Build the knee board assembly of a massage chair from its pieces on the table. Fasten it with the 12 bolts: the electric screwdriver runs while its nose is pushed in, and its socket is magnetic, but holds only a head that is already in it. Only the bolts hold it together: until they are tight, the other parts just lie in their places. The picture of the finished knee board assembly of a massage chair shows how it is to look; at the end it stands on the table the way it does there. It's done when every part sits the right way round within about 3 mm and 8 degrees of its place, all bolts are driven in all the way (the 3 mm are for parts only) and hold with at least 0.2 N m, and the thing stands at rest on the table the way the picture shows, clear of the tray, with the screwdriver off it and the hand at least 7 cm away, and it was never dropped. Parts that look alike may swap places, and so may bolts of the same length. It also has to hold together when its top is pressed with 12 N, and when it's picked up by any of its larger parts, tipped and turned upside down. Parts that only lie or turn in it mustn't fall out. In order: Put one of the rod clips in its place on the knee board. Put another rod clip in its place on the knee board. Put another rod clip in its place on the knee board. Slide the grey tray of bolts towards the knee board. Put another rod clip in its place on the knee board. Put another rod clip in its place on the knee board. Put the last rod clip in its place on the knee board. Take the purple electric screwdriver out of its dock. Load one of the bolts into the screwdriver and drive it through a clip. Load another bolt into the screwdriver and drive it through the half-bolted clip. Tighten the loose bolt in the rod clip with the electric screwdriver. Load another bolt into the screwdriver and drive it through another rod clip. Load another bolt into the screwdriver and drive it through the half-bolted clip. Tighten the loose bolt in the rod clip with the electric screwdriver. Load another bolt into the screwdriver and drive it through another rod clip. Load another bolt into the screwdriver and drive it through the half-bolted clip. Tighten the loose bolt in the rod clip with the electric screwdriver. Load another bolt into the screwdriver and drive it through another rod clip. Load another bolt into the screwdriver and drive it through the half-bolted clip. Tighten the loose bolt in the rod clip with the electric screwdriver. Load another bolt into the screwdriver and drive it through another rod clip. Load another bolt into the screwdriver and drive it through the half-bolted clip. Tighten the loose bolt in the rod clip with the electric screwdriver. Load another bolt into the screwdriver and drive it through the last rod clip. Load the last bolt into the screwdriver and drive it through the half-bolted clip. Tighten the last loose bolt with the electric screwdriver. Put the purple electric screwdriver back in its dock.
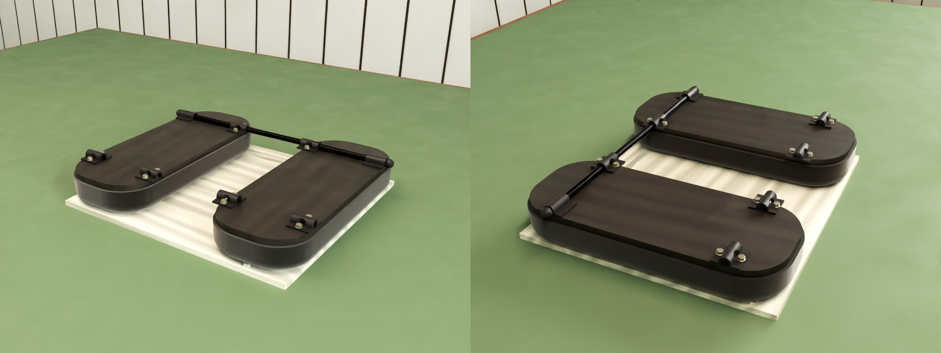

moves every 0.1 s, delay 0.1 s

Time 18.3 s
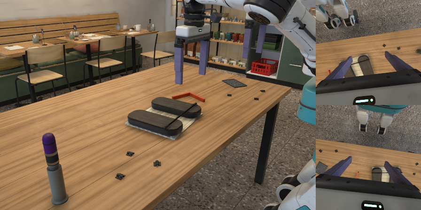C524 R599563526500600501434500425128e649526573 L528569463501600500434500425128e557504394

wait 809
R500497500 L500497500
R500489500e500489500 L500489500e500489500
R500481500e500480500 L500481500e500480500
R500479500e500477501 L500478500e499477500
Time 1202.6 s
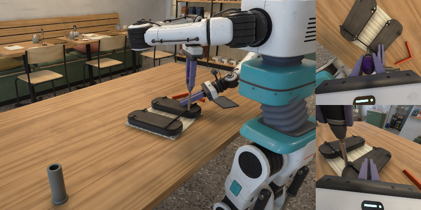C524 R527628546410544493492499600007e640557584 L535597528499600500477500597032e485535473

hold
L500501500
hold
hold
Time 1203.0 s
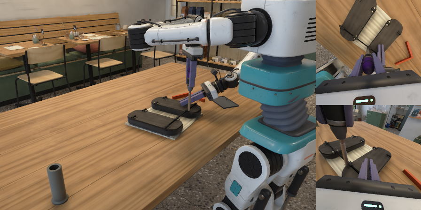C524 R527628546410544493492499600007e640557584 L535597528499600500477500597032e485535473

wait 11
L499501500
hold
L498501499
L498501498
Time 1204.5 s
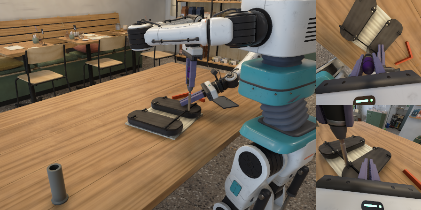C524 R527628546410544493492499600007e640557584 L535597527499600500477500597032e485536472

hold
L498501501
L498501502
L499501503
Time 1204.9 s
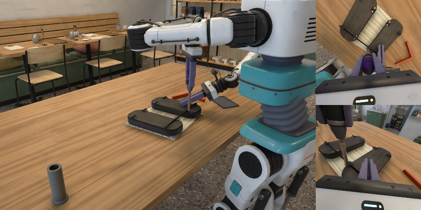C524 R527628546410544493492499600007e640557584 L534598527500600499477501597032e485536472

L500501503
L501501502
L501501501
L502501500
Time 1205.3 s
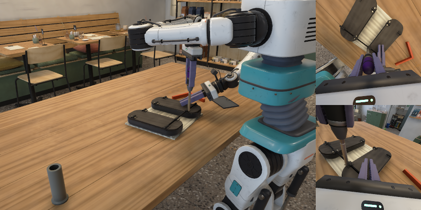C524 R527628546410544493492499600007e640557584 L535598528499600499477501597032e485536473

L501501499
L500501499
L498501499
L498501499
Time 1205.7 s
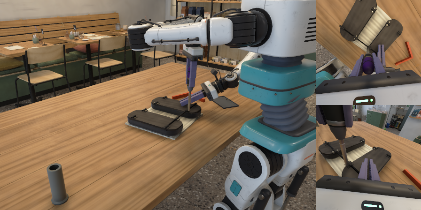C524 R527628546410544493492499600007e640557584 L535598527499600500477500597032e485536473

L498501500
L499501501
L500501502
hold
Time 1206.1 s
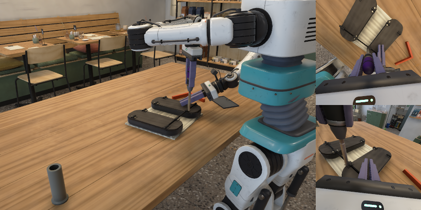C524 R527628546410544493492499600007e640557584 L535598527499600500477500597032e485536472

hold
hold
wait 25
L500502500
L500504500
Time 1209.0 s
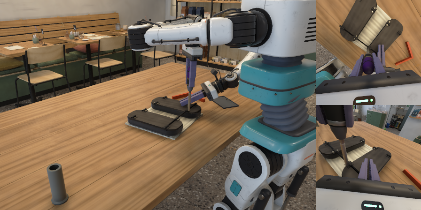C524 R527628546410544493492499600007e640557584 L535598527499600499477500597032e485536473

L500505500
hold
L500504501
hold
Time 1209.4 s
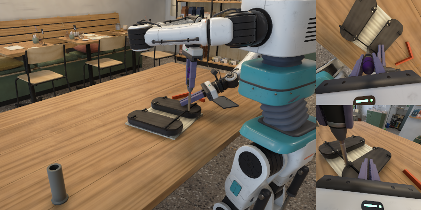C524 R527628546410544493492499600007e640557584 L535598527499600499477500597032e485536473

hold
L499504500
hold
hold
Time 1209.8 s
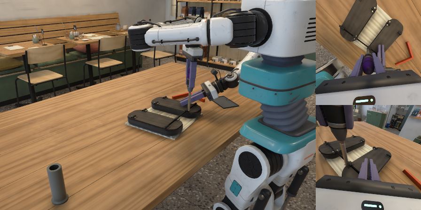C524 R527628546410544493492499600007e640557584 L535598527499600499477500597032e485536473

hold
hold
hold
hold
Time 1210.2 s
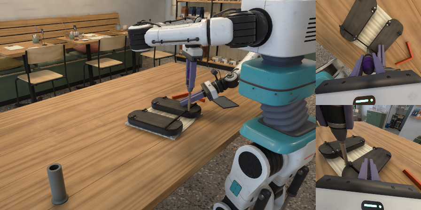C524 R527628546410544493492499600007e640557584 L535598527499600499477500597032e485536473

hold
hold
hold
L500502501
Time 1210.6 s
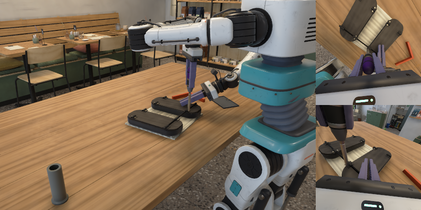C524 R527628546410544493492499600007e640557584 L535598527499600499477500597032e485536473

L500499501
L500498500
hold
hold
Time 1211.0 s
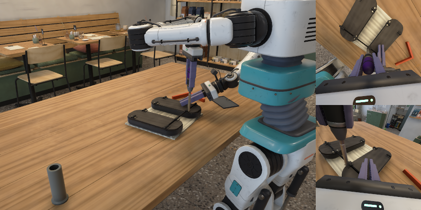C524 R527628546410544493492499600007e640557584 L535598527499600500477500597032e485536473

hold
hold
hold
hold
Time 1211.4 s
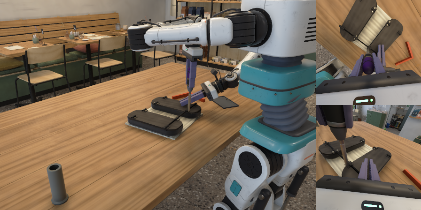C524 R527628546410544493492499600007e640557584 L535598527499600500477500597032e485536473

hold
hold
hold
hold
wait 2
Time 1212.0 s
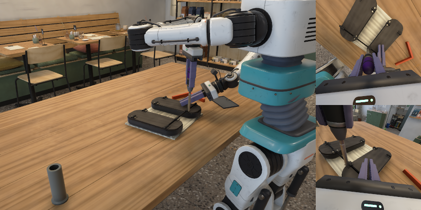C524 R527628546410544493492499600007e640557584 L535598527499600500477500597032e485536473

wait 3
L499499501
L499493502
L499487504
L498486506
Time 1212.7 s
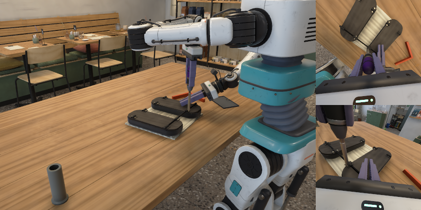C524 R527628546410544493492499600007e640557584 L535595528499600500477500597032e485535473

L497491507
L498495505
hold
hold
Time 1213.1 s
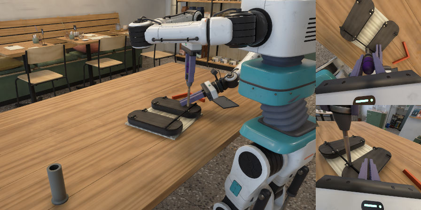C524 R527628546410544493492499600007e640557584 L534593530499600499477500597032e485534474

hold
hold
hold
hold
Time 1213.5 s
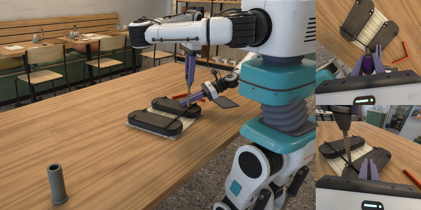C524 R527628546410544493492499600007e640557584 L534593530499600500477500597032e485534474

hold
hold
hold
hold
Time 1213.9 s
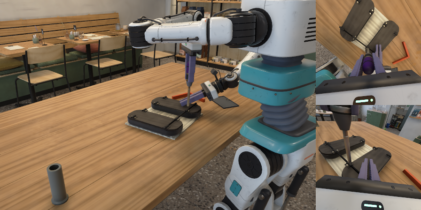C524 R527628546410544493492499600007e640557584 L534593530499600500477500597032e485534474

hold
hold
hold
hold
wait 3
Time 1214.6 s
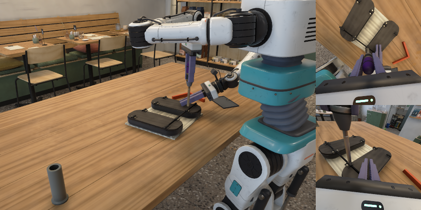C524 R527628546410544493492499600007e640557584 L534593530499600500477500597032e485534474

hold
hold
hold
hold
hold
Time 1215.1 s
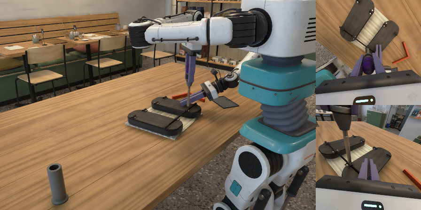C524 R527628546410544493492499600007e640557584 L534593530499600500477500597032e485534474

hold
hold
hold
hold
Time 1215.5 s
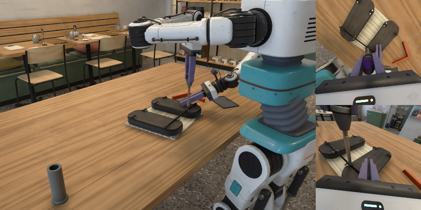C524 R527628546410544493492499600007e640557584 L534593530499600500477500597032e485534474

hold
hold
hold
hold
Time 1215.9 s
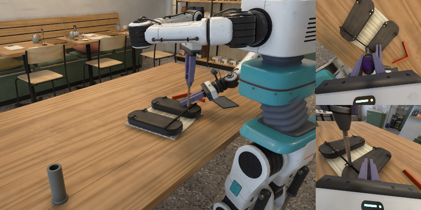C524 R527628546410544493492499600007e640557584 L534593530499600500477500597032e485534474

hold
hold
hold
hold
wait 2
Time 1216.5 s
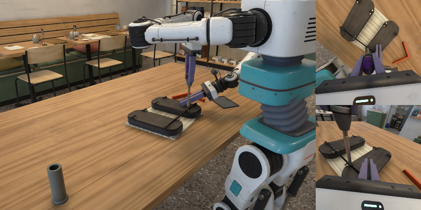C524 R527628546410544493492499600007e640557584 L534593530499600500477500597032e485534474

hold
hold
hold
hold
hold
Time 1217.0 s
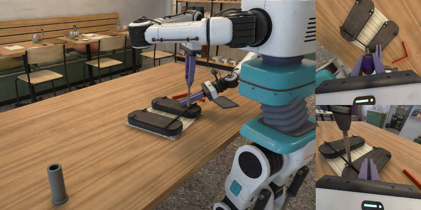C524 R527628546410544493492499600007e640557584 L534593530499600500477500597032e485534474

hold
hold
hold
hold
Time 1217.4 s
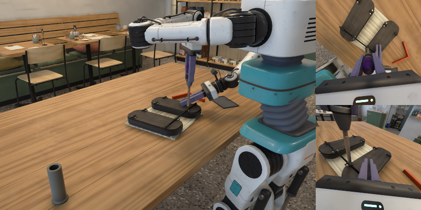C524 R527628546410544493492499600007e640557584 L534593530499600500477500597032e485534474

hold
hold
hold
R501506501
L499499500
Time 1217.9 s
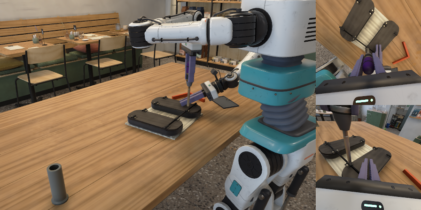C524 R527628546410544493492499600007e640557584 L534593530499600500477500597032e485534474

Re496501504
R501506501500501498500
Re496502505 Le500506503
L500499501
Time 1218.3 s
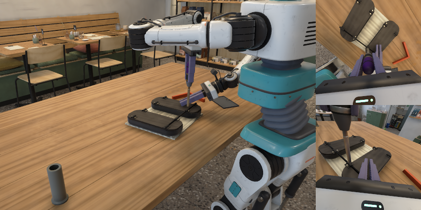C524 R527628546410544494492499600007e639557585 L534593530499600500477500597032e485535474

R502507501
hold
hold
R501506501
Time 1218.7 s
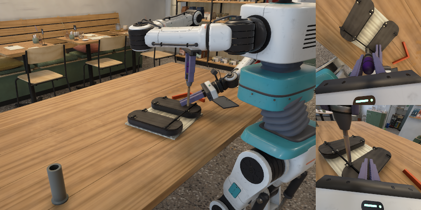C524 R527628546410544494492499600007e639558586 L534593530499600500477500597032e485536475

hold
hold
hold
hold
hold
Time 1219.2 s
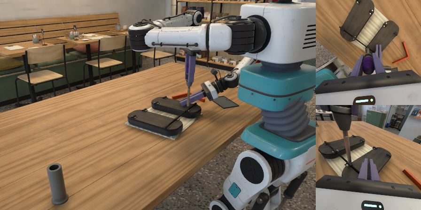C524 R527628546410544494493499600007e639558586 L534593530499600500477500597032e485536475

hold
hold
hold
hold
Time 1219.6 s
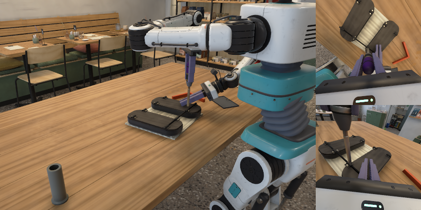C524 R527628546410544494493499600007e639558586 L534593530499600500477500597032e485536475

hold
hold
hold
hold
hold
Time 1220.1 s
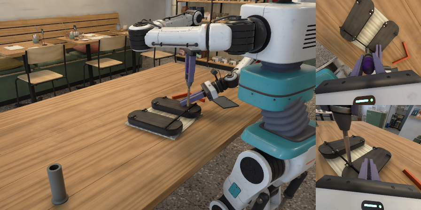C524 R527628546410544494493499600007e639558586 L534593530499600500477500597032e485536475

hold
hold
hold
hold
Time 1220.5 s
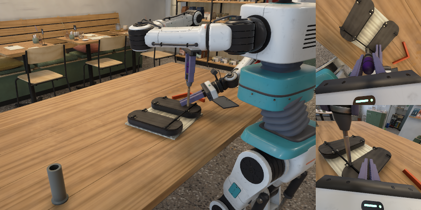C524 R527628546410544494493499600007e639558586 L534593530499600500477500597032e485536475

hold
hold
hold
hold
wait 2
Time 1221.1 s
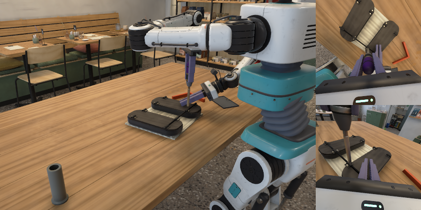C524 R527628546410544494492499600007e639558586 L534593530499600500477500597032e485536475

hold
hold
hold
hold
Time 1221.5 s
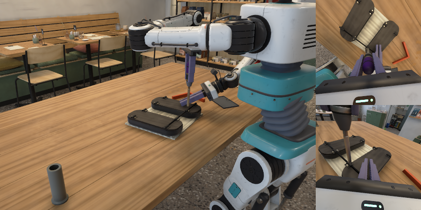C524 R527628546410544494492499600007e639558586 L534593530499600500477500597032e485536475

hold
hold
hold
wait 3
R501502501500500498506
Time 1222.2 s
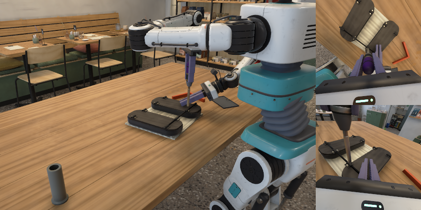C524 R527628546410544494492499600007e639558586 L534593530499600500477500597032e485536475

R501494501
R505483504500503498500
R513474509500507496500
R522475514499514493500
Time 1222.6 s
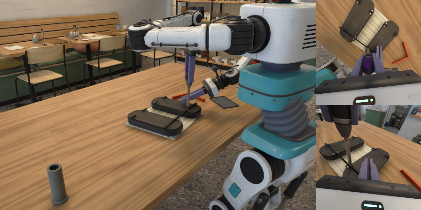C524 R530622548412547498497499600013e639550589 L534593530499600499477500597032e485536475

R526482516498522489500
R529489515498526486500
R529494514497528485500
R529496514495528485500
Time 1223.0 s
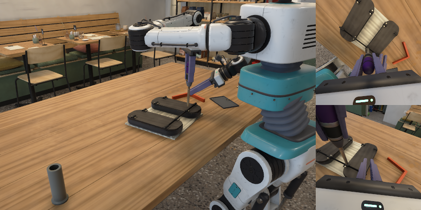C524 R542616554426562525532500595013e633538589 L534593530499600499477500597032e485536475

R529497514494528486500
R529498514493529487500
R528499513491529488500
R528500514490528489500
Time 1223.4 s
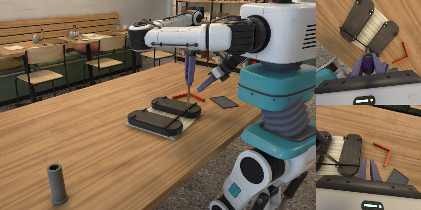C524 R554615560454578542568500573013e628536587 L534593530499600499477500597032e485536475

R527501516489528490500
R527502516488528492500e506499502
R526502515487528493500
R526502515487528494500
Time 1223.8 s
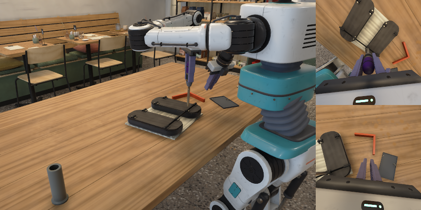C524 R566615567483590540592500539013e631536588 L534593530499600500477500597032e485536475

R526504515486528496500
R524506515486528498500
R524507516486528499500
R524509516486527500500
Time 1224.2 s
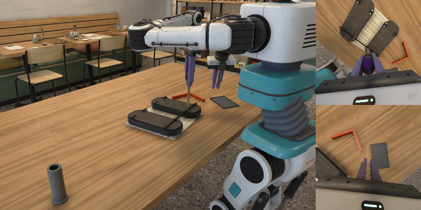C524 R576617573500597523600500497013e642539591 L534593530499600500477500597032e485536475

R523511516486527502500
R522513516486527504500
R521515516487528505500
R519518514488527506500
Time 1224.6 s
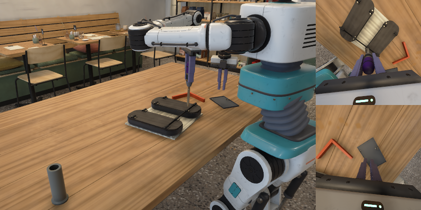C524 R585622579501600504592500462013e654543592 L534593530499600500477500597032e485536475

R516521512489524507500
R513523510492520506500
R509524507495514505500
R505522504497509503500
